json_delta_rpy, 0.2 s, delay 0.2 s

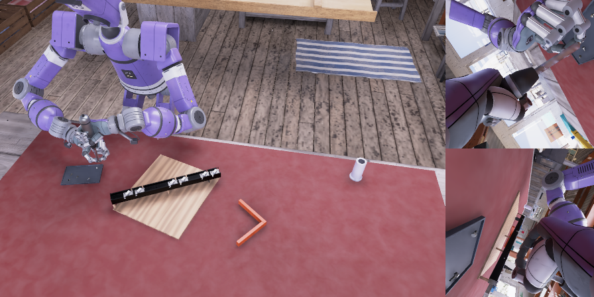R 484 44 80, 78 56 -26, -58 81 0, 0, tips 19 40 106, 20 52 108, 6 45 64, -10 42 57. L 538 15 212, 86 -49 -17, 51 86 9, 0, tips 36 -65 102, 20 -36 70, 6 -35 70, -9 -31 65. Base. Camera 1317 710 1082, -70 -15 -70, -21 98 -1

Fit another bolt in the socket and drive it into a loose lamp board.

{"left": {"position": {"x": 0.3, "y": -1.6, "z": -0.2}, "index": {"index_x": 1.1, "index_y": 0.0, "index_z": -1.0}}}
